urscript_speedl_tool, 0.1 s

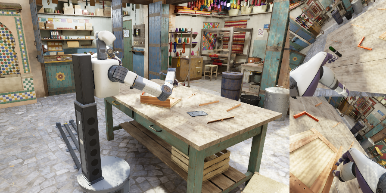R 249 471 1807, -3 100 2, 35 -1 94, 5, tips 15 32 125, 15 61 126, 7 45 64, -10 42 57, -21 41 52. L -291 305 2143, 0 100 0, -58 0 -82, 96, tips 15 12 123, 21 -106 124, 4 -106 125, -13 -107 122, -28 -104 102. Base. Camera 609, 0 28 96, 100 1 0

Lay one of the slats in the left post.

speedl(in_tool([0.069, 0.113, 0.083, -0.01, 0.02, 0.43]), a=5) # right
rq_move(255) # right
set_thumb([0.000, 0.000, 0.000]) # right
set_index([0.000, 0.000, 0.000]) # right
set_middle([0.000, 0.000, 0.000]) # right
set_ring([0.000, 0.000, 0.000]) # right
set_little([0.000, 0.000, 0.000]) # right
speedl(in_tool([0.000, 0.000, 0.000, 0.00, 0.00, 0.00]), a=5) # left
rq_move(0) # left
set_thumb([0.000, 0.000, 0.000]) # left
set_index([0.000, 0.000, 0.000]) # left
set_middle([0.000, 0.000, 0.000]) # left
set_ring([0.000, 0.000, 0.000]) # left
set_little([0.000, 0.000, 0.000]) # left
set_base([0.000, 0.000, 0.00])
